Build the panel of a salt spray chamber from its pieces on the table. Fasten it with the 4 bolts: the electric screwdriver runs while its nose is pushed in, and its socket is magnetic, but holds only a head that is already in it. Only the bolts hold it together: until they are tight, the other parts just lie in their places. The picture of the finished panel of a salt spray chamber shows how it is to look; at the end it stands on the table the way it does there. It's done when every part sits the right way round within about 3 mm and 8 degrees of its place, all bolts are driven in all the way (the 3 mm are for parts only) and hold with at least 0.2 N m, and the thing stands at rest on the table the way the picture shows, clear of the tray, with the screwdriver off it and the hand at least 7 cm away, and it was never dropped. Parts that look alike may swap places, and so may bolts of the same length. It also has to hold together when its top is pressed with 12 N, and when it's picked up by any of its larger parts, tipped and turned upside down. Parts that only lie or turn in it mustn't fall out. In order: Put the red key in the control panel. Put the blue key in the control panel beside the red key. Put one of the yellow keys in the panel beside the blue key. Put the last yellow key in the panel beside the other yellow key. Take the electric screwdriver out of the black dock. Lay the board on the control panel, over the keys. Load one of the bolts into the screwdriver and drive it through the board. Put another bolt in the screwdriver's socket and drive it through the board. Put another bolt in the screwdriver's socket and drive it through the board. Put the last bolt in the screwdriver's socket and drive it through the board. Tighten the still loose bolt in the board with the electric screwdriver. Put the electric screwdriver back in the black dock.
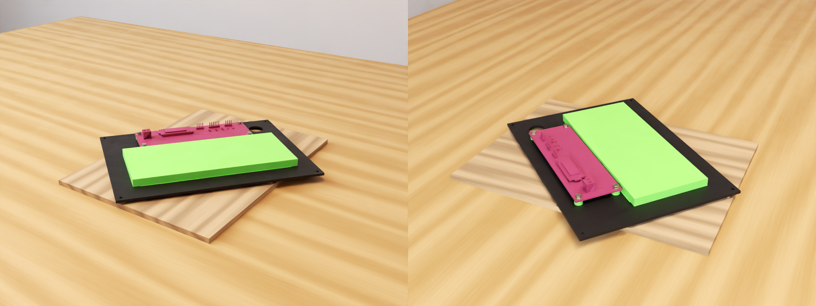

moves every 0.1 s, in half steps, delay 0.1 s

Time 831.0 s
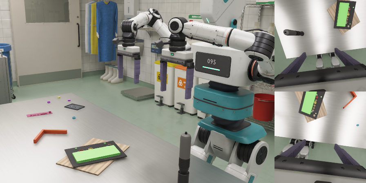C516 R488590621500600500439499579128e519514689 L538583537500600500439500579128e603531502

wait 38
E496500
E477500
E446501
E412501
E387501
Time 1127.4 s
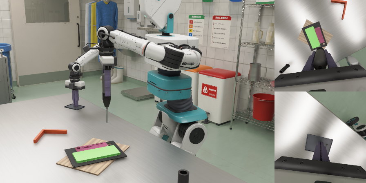C516 R398661723501600500591499457002e452558762 L466594570500600500476500597038e534548543

R501474498498500499500
R504450491492496499500
R509434478484492496500
R518436451474488494500
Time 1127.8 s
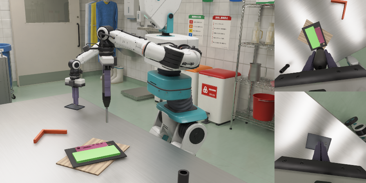C516 R399653721501600496591497459002e454555766 L466594570500600501476500597038e534548543

R526450424466484493500e509492515
R534472410464482494500
R539488404463482496500
R540496402462482498500
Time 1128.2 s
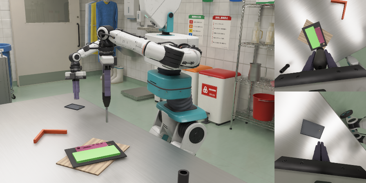C516 R405644704508596472595485473002e456556768 L466594570500600500476500597038e534547543

R541496400460482499500
R538494401460484499500e498524495
R535492402461486499500 L499496502e497504503
R535492402461486501500e494530489 L494498509
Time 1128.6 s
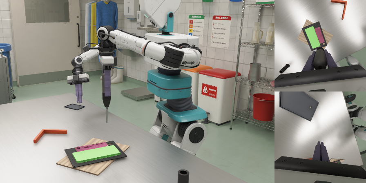C516 R413642682514583447597478492002e455562767 L466594570500600500476500597038e534547543

R537494403460486503500 L487498521
R535490402461486506500 L476490538
R539494404461488506500 L466492553
R537492405459490505500 L457492564
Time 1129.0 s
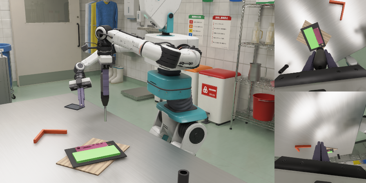C516 R422641660519565427598481509002e454571763 L462593576500600500476500597038e527547547

R537492405459490505500e504576474 L452490571e442484541
R539492404461490506500e513594468 L453488574
R538494405460492508500e522604461 L453486574
R534498410460494508500e530604452 L453486574
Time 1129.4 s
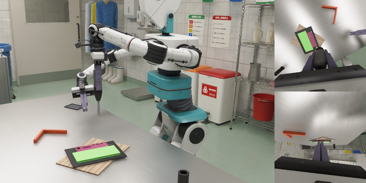C516 R430639639523542412597490521002e456590756 L452592592501600500475500597038e513544558

R532500416465496507500e534594443 L453488574
R525506424479500504500 L454498572
R517510436490500503500 L459512563
R512508455497500501500 L475534540
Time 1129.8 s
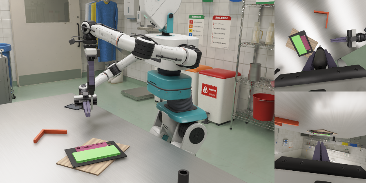C516 R436640621524523406597499525002e461605743 L441591608500600500476500597038e502543571

R507504473 L491544518
L498536506
R503500497 L500520500
hold
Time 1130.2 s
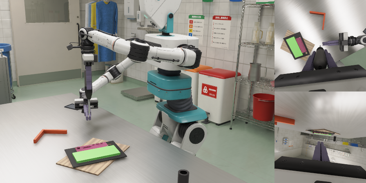C516 R437641616524522406597499525002e461606741 L439600612500600500475500597038e501547571

hold
hold
R499500502
hold
hold
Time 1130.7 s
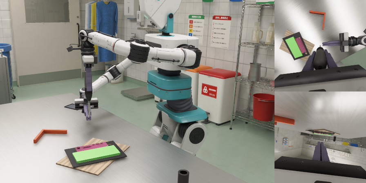C516 R438641616524523406597499525002e461606741 L439600612500600500476500597038e501547571

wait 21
L498498504
L494498509
L494500515
L493500517
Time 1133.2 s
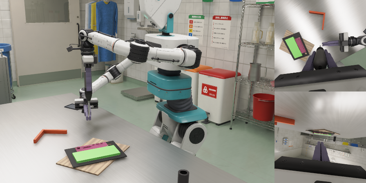C516 R438641616524523406597499525002e461606741 L438600613500600500476500597038e500547573

L493502517
L495504513
R500498500 L497504507
L499502502
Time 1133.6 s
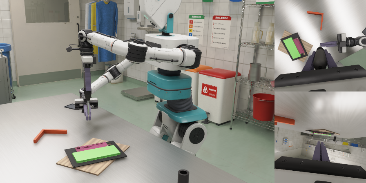C516 R438641616524522406597499525002e461606741 L437602616500600500476500597038e499548575

L500500500
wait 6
L502496501
hold
L503496499
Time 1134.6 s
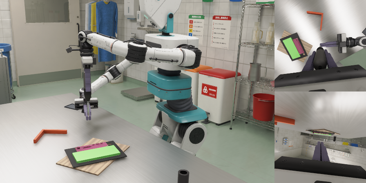C516 R438641616524523406597499525002e461606741 L437602616500600500476500597038e499548575

hold
hold
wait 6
L500500500
L500502500500506500500
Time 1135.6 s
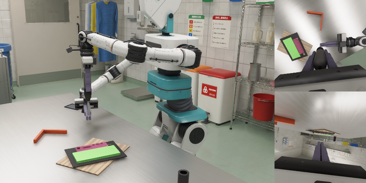C516 R438641616524523406597499525002e461606741 L437602616500600500476500597038e499548575

L500502500500536500500e500496500
L502498501500566500500
L503498499500574500500
L501498498500562500500
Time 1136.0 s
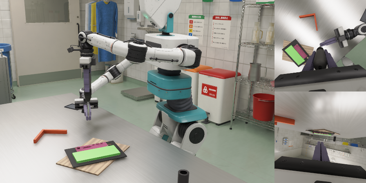C516 R438641616524523406597499525002e461606741 L437603616500600500516500599038e499548574

L500498500500502500500
L502498501500438500500e501494503
L502498501500406500500
L500498500500396500500
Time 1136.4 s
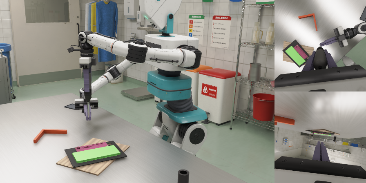C516 R438641616524523406597499525002e460607741 L437603616500600500485500599038e499548575

L500496500500392500500e499492502
L500500500501406498500
L500498500500476500500
L502498501500552500500
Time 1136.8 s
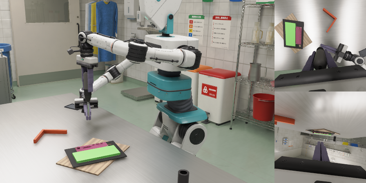C516 R437641616524523406597499525002e460606741 L437603616500600500436499577038e499548575

L502496501500592500500e498498499
L500498500500606500500
L500498500498608499500
L502500501499600497500e498502504
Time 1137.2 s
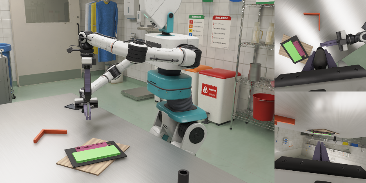C516 R438641616524523406597499525001e461606740 L437603616500600500507500600038e499548575

L502498501500562500500
L502498501500522500500
hold
hold
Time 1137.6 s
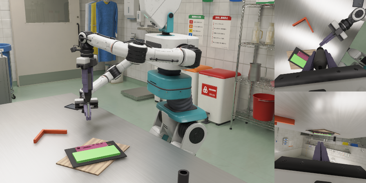C516 R438641616524523406597499525001e461605740 L437603616500600500534500594038e499548575

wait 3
R500500500500500500515
R500500500500500500506
L500494500
hold
hold
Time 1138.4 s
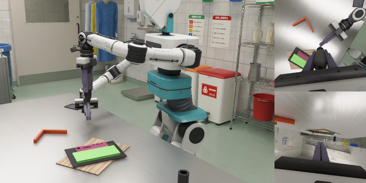C516 R438641616524523406597499525011e461605740 L437603616500600500534500594038e499548575

hold
hold
hold
hold
L500490500
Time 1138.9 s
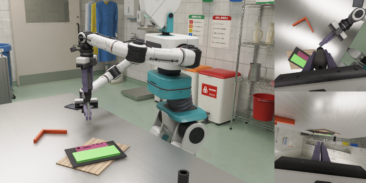C516 R438641616524523406597499525004e461605740 L437603616501600500534500594038e499548575

L499482502
L500476500
L503476499
L501484498
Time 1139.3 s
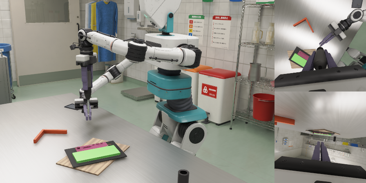C516 R438641616524523406597499525004e461605740 L437599616501600500534500594038e499546575

L500492500
hold
hold
hold
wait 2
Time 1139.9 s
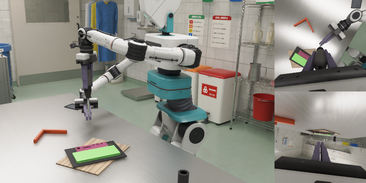C516 R438641616524523406597499525004e461605740 L437598616500600500534500594038e499546575

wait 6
R500500500500500500510 L500496500
R499498508 L500488500
R498494516 L503480499
R498488525506500502500 L512476487
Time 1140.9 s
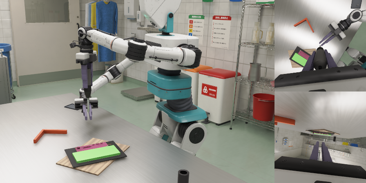C516 R437640618524523406597499525014e461605742 L437596616500600500534500594038e499545576

R500480526512502503500 L521480470500498500500
R508482490518502503500 L534498449502486501500
R523490443522500505500 L543518436500474500500e546510435
R532492416524500505500 L548530424501468498500
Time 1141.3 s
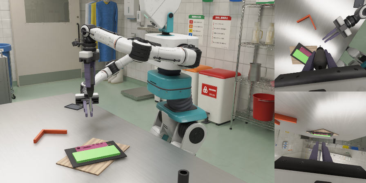C516 R439637615523535409597499524014e455597743 L444597606500600500524500597038e506546565

R534494412526502506500 L551530423501466498500
R533502414526502506500 L550528425500464500500
R529514417526502506500 L549528427500464500500e563514446
R524538425526504506500 L546532430501466498500
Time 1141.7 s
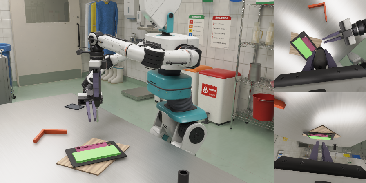C516 R447638595520553417597499523014e447583722 L455604589499600501497499600038e520550551

R519562437524504505500 L543538436501466498500
R515570452517502505500 L530546458500474500500
R511566468509502504500 L514552482498484499500
R507552483504502502500 L503542497499492497500
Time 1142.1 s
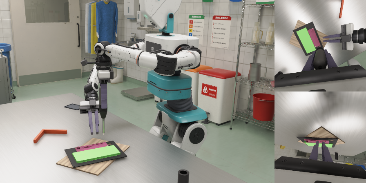C516 R450652584517564425598499521014e449583704 L462615579499600501477499597038e529556545

R502536494 L502526501
R501522498500500500500e506510490 L500512500
R501514498 L500502500
R499506497
